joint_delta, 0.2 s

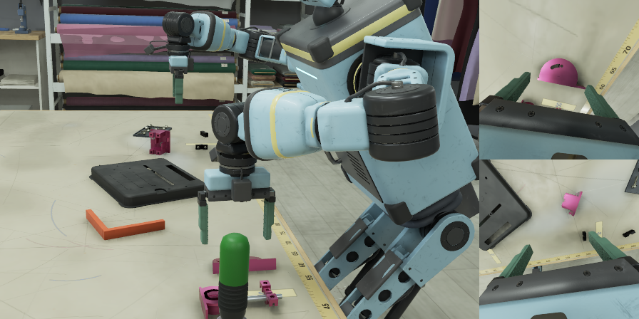R joints 113 76 -70 112 93 -102 36, 442 -414 189, 0 0 -100, 0 -100 0, 110. L joints 123 73 -104 130 -98 83 -28, 382 329 64, -1 4 -100, -100 -6 1, 107. Torso joints 358. Base. Camera 554 1289 488, -17 -95 -28, -99 17 4

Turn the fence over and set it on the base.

L472496488497462477509500
